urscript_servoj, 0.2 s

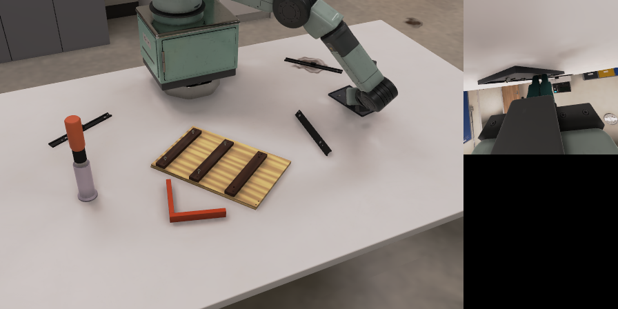R joints -36 88 8 48 37 82 38, 302 419 21, -78 25 -57, -31 -95 0, 6. Camera 1382 -508 884, -70 34 -63, 42 91 2
servoj([-0.6342, 1.5379, 0.1315, 0.8435, 0.6391, 1.4307, 0.6719])
rq_move(238)

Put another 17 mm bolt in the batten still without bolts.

servoj([-0.6328, 1.5219, 0.1307, 0.8670, 0.6371, 1.4215, 0.6685])
rq_move(255)
